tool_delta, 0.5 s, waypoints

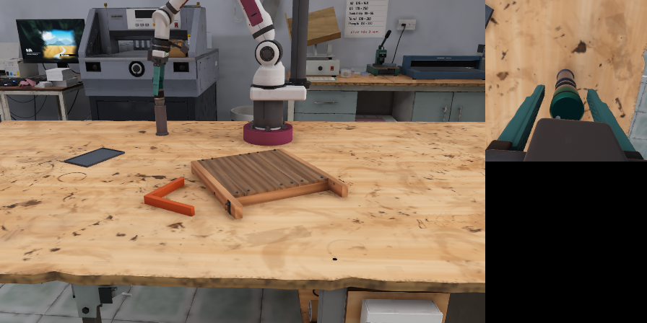R -299 224 1420, -15 99 0, 4 0 100, 60. Camera 384, 0 33 94, 100 1 0

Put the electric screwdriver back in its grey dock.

R501500489500500500502
